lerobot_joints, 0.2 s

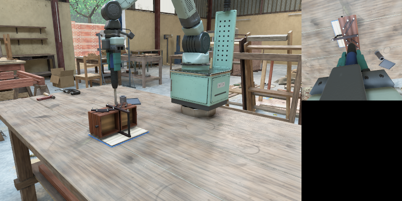R joints -4 30 -19 100 12 52 -21, 480 -112 285, 0 1 -100, 2 -100 -1, 31. Camera 1030 668 389, -68 -69 -26, -71 70 -1
{"j1.pos": -4.4, "j2.pos": 30.3, "j3.pos": -19.2, "j4.pos": 99.6, "j5.pos": 12.3, "j6.pos": 52.2, "j7.pos": -21.5, "grip.pos": 33}

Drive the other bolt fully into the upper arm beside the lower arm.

{"j1.pos": -4.6, "j2.pos": 30.4, "j3.pos": -19.4, "j4.pos": 99.5, "j5.pos": 12.0, "j6.pos": 52.2, "j7.pos": -21.2, "grip.pos": 0}
